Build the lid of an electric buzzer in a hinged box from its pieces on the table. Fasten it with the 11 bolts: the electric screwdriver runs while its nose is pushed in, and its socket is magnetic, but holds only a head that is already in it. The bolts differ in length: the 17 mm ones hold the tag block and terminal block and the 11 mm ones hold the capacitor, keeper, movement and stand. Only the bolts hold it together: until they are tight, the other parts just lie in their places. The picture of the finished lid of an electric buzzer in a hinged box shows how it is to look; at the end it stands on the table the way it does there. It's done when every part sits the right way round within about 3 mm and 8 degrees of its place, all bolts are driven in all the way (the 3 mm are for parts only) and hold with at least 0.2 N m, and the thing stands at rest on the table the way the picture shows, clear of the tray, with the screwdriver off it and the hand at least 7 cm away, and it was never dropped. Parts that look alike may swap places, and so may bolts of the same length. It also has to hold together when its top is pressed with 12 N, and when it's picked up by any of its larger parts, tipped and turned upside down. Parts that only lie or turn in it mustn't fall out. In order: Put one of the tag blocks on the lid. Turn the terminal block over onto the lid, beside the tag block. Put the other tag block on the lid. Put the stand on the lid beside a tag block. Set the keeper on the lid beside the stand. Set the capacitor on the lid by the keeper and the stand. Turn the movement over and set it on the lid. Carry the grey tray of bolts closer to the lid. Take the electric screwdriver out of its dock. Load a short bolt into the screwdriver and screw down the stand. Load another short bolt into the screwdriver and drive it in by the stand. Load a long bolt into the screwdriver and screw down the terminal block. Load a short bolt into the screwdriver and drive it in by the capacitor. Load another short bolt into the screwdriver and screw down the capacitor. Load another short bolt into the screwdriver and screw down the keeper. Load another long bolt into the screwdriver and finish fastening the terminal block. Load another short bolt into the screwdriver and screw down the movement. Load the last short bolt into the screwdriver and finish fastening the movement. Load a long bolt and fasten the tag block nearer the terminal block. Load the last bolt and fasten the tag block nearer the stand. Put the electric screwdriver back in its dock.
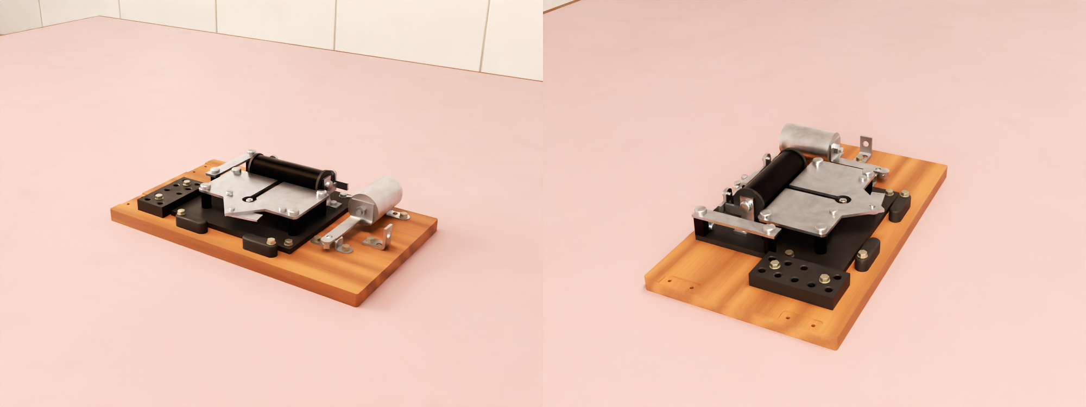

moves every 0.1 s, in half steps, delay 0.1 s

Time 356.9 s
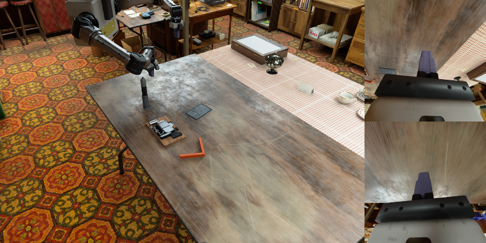C538 R436750706500600499429500430000e426685627 L481701760500600500571500570000e444649833

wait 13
R502494498
R500474490
R500450482
R500424471
R499408467
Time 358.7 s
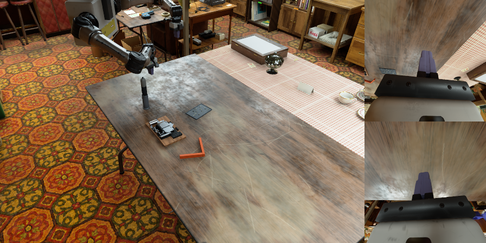C538 R435743704500600499429500430000e426683624 L481701760500600500571500570000e444649833

R500402463
R498402464
R500402463
R501404461500496500540
R501410451500488500540
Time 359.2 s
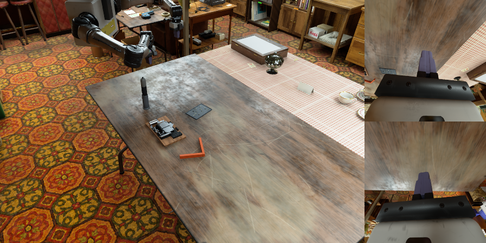C538 R435717694501600500429500430000e426668614 L481701760500600500571500570000e444649833

R499422439498476502540
R498446427498460502540
R498468418500448502540
R496488419500442500538 L500500500
R499498422500442500500
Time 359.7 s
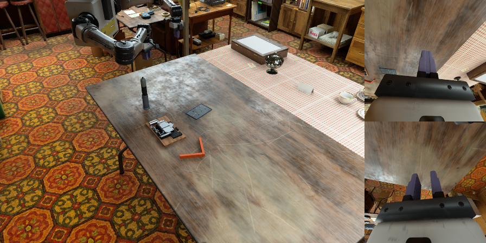C538 R435702676500600499455500411029e418655598 L481701760500600500571500570000e444649833

R497502425500440500500
R497500423500440500500
R497500423498442500500e437480448
R499500422498442500500
R499500424500440500500
